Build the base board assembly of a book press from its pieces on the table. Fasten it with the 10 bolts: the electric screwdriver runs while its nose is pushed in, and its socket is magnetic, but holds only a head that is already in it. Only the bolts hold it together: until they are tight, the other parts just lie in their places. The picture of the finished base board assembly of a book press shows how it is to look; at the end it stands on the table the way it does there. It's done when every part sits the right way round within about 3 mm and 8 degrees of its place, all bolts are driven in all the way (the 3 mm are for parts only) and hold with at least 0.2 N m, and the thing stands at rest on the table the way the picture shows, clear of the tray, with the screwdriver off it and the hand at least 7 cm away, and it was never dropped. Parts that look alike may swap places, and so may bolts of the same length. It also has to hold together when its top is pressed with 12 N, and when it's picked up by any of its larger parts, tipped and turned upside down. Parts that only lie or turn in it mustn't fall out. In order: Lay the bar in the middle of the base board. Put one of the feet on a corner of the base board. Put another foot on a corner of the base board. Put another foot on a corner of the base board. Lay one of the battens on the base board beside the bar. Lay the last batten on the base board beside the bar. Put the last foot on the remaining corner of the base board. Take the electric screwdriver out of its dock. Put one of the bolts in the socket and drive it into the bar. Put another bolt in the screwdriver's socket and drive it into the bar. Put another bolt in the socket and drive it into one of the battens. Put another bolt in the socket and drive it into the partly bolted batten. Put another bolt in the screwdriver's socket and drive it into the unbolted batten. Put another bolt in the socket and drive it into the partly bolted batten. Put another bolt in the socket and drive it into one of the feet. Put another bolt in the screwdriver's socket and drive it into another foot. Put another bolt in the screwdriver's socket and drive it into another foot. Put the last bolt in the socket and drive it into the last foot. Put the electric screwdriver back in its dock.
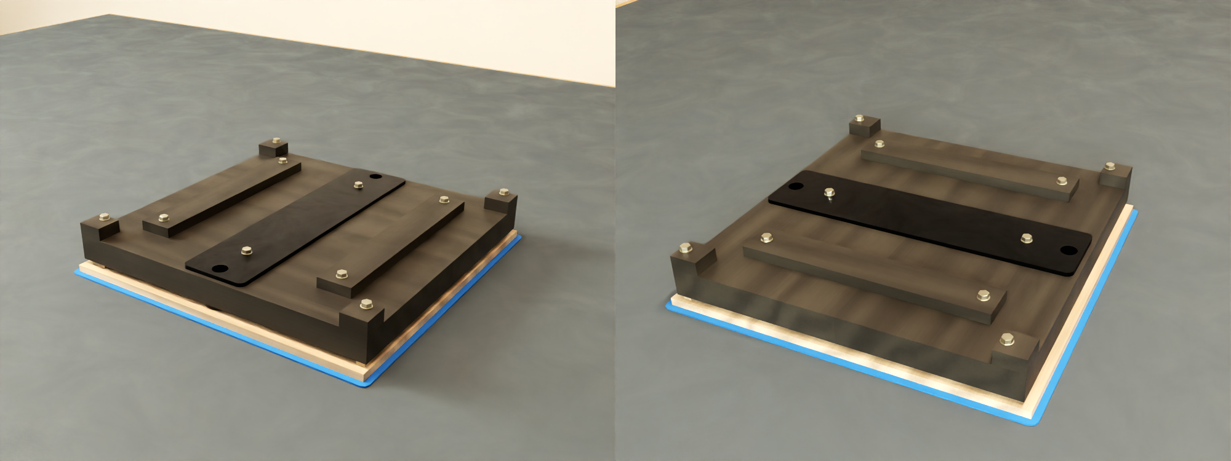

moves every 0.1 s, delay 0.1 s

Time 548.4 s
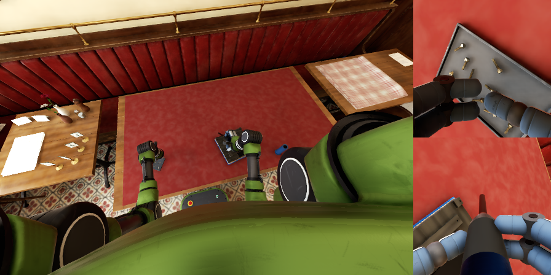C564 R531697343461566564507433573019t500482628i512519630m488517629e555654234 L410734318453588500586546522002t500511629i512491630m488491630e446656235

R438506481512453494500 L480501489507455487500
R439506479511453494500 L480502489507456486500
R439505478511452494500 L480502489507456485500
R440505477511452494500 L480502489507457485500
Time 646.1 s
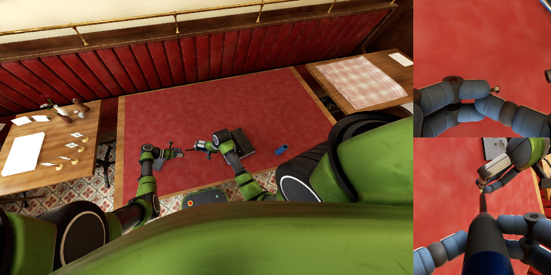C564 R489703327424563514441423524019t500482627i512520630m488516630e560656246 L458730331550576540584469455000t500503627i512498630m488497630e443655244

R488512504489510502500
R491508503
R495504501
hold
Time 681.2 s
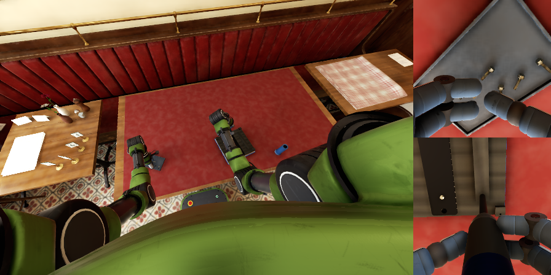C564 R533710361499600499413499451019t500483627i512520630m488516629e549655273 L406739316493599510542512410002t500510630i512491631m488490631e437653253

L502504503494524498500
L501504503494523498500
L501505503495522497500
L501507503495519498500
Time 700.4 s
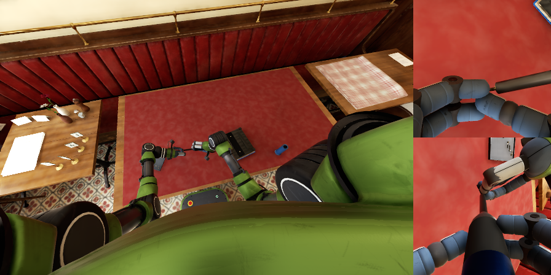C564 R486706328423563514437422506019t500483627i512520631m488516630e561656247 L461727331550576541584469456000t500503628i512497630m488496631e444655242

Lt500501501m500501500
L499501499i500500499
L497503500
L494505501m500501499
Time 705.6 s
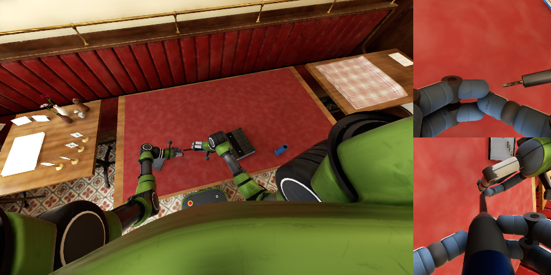C564 R486706328424563514437422506019t500483627i512520631m488516630e561656247 L457731332550576541584469456000t500505629i512497630m488496631e442655245

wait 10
R505498499500499498500 L496500498500502502500i500499500
R516494499501496494500m500489492 L486500494499504506500t500502500i500498500m500498500
R531491499501492488500 L474501489498507511500t500505500i500495500m500496500
R546490499502488482500 L460501483497511516500t500506501i500494501m500495500
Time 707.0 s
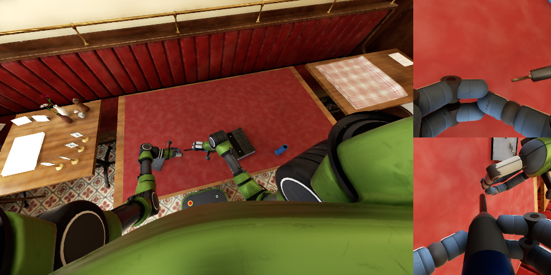C564 R488706328425565512435424504019t500483627i512520631m488516630e561656247 L455731331549578539584471454000t500505629i512496630m488496631e442655245

R557490500502485477500 L451502478496513520500m500496500
R563490500503483474500 L445503476496515523500
R566490500503482472500 L443503475495515524500i500499500
R567491500503482471500m500488492 L443504475495515525500m500499500
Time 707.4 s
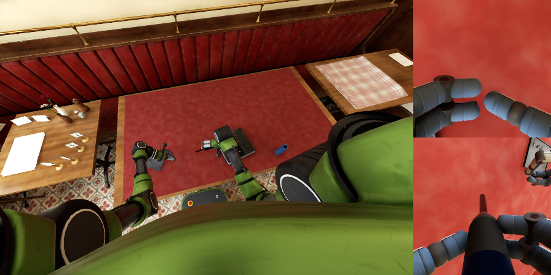C564 R507703329443582503418444488019t500483627i512520631m488516630e560656246 L438733324535589529580488442003t500511630i512491631m488491631e440655245

R568492500503481471500 L442504475495515525500
R568492500503481471500 L442504475495516525500
R568493500503481471500 L442503475494516524500
R568494500503482471500 L443503475494515524500
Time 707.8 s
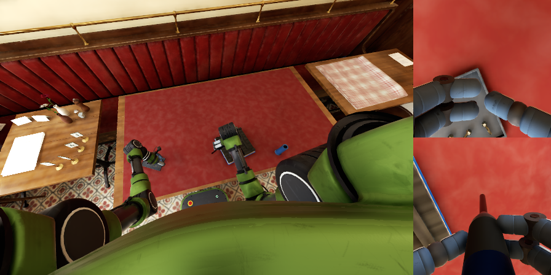C564 R526702329466594498410467471019t500483627i512520631m488516630e559656245 L422734317518596522573502431003t500511630i512491631m488490631e440655244

R562497500503483473500 L446503477495514523500
R550503500502486477500 L455503480496512520500
R534507500502489483500 L466502485497509515500
L480501491498506510500
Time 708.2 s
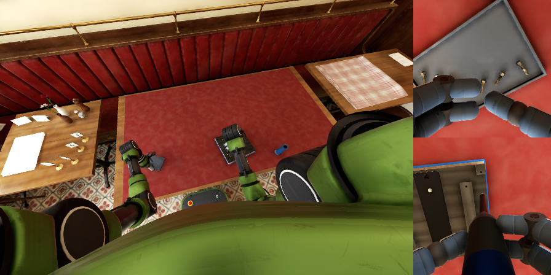C564 R544701330493600498411493455019t500483627i512520631m488516630e560655242 L406736310498599515560513421003t500511630i512491631m488490631e439655244

R509504499
hold
L499499499
R501499499
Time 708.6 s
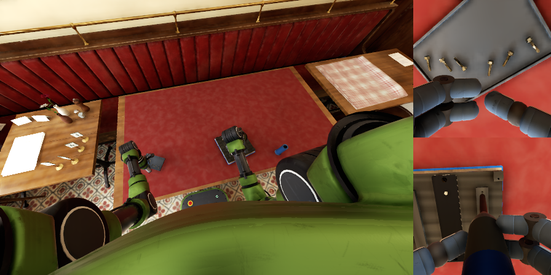C564 R548703330499600499413499451019t500483627i512520631m488516630e561655241 L402736308493599514556516419003t500511630i512491631m488490631e440655243

hold
hold
hold
hold
hold
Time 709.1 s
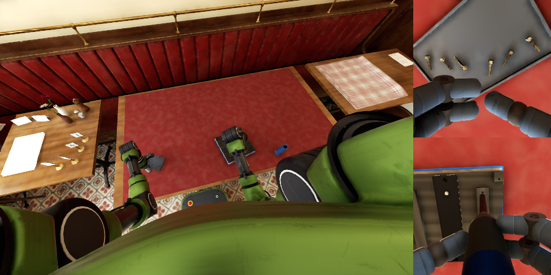C564 R548703330499600499413499451019t500483627i512520631m488516630e561655241 L402736308492599514556516419003t500511630i512491631m488490631e440655243

hold
hold
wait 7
Rt500515491i500485493m500490495
R500499498
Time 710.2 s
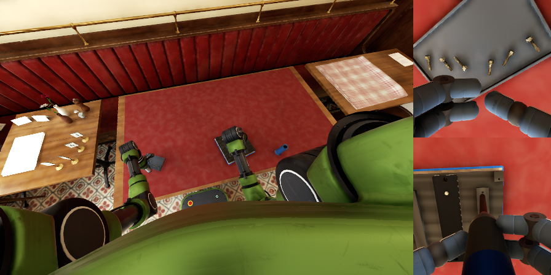C564 R548703330499600499413499451019t500483627i512520631m488516630e561655241 L402736308492599514556516419003t500511630i512491631m488490631e440655243

R500500497
R500501497
R500502498
R501503498t500514491
R501503499
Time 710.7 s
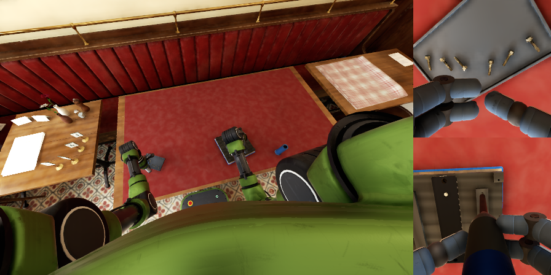C564 R548704330499600499413499451019t500483627i512520631m488517630e561655240 L402736308492599514556516419003t500511630i512491631m488490631e440655243

R501504499
R500503499
R500502499
R500501499
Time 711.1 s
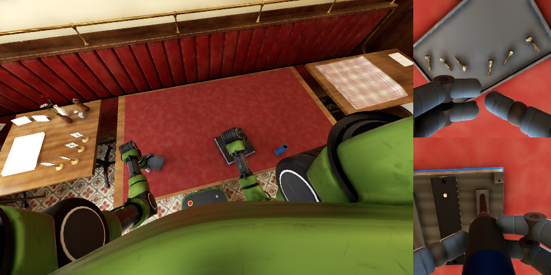C564 R548705329499600499413499451019t500483627i512520631m488517630e561655240 L402736308492599514556516419003t500511630i512491631m488490631e440655243

hold
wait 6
R500500499
R500503499
R500506499
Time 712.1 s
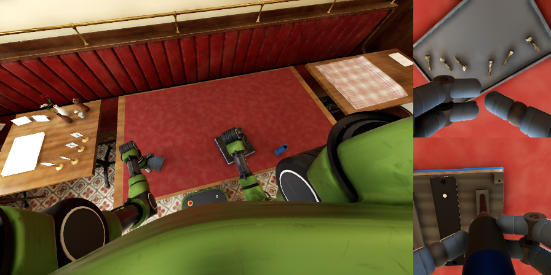C564 R548706329499600499413499451019t500483627i512520631m488516630e561655240 L402736308492599514556516419003t500511630i512491631m488490631e440655243

R501507499
R501508499t500512493i500487494m500492495
R501508499t500510495i500489495m500493496
R500510499t500509496i500490496m500494497
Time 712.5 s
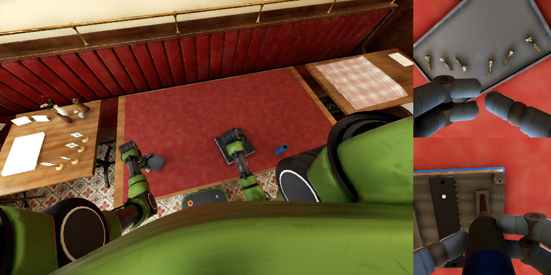C564 R548708330499600499413499451019t500483627i512520631m488517629e561655240 L402736308492599514556516419003t500511630i512491631m488490631e440655243

Rt500508496i500491496m500495497
R500508499m500495498
R501508499i500491497
R501509499
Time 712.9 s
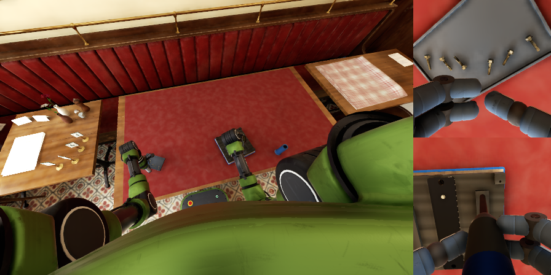C564 R548709330499600499413499451019t500483627i512521630m488517629e561655241 L402736308492599514556516419003t500511630i512491631m488490631e440655244

Rt500509496i500490497m500494498
R501509498
R501510498
hold
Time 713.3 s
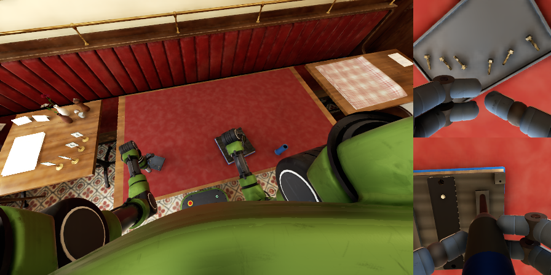C564 R548709330499600499413499451019t500483627i512521630m488517629e561655241 L402736309492599514556516419003t500511630i512491631m488490631e440655244

hold
hold
hold
Rt500514492i500486494m500490496
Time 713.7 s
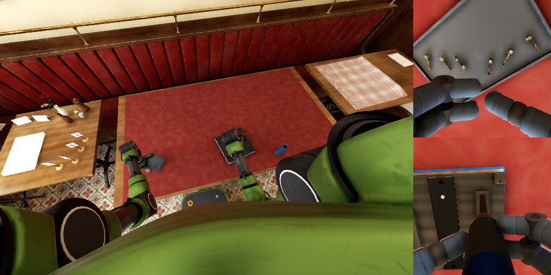C564 R548709330499600499413499451019t500483627i512521630m488517629e561655241 L402736309492599514556516419003t500511630i512491631m488490631e440655244

R501510498t500518489i500483492m500487494
Ri500482492
hold
hold
